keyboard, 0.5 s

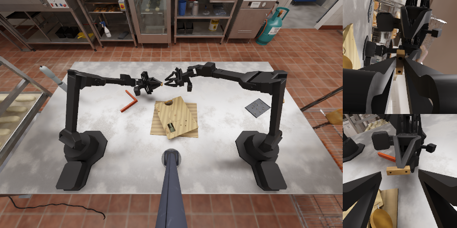R -29 511 523, -92 39 -6, 3 23 97, 46. L -69 525 522, 95 -20 -25, -14 -96 23, 8. Head 0 60. Camera 1412, 0 87 50, 100 0 0

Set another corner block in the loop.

R> a17 f6 s3 x12 L> x8
